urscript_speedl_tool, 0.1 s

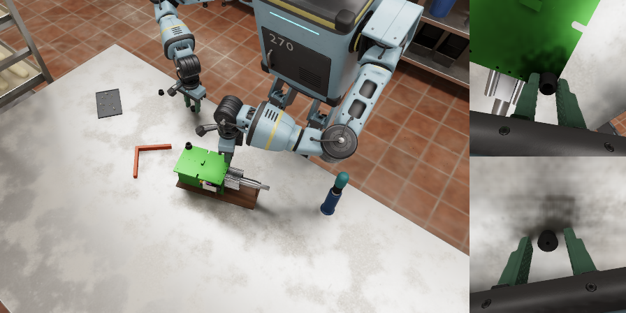R -146 1053 1003, 0 100 0, -79 0 61, 40. L -1 947 687, 0 100 0, 14 0 99, 22. Base. Camera 1074, 2 81 58, 100 -2 0

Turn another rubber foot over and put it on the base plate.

speedl(in_tool([0.000, 0.000, 0.000, 0.00, 0.00, 0.00]), a=5) # right
rq_move(254) # right
speedl(in_tool([0.000, 0.000, 0.000, 0.00, 0.00, 0.00]), a=5) # left
rq_move(254) # left
set_base([0.000, 0.000, 0.00])
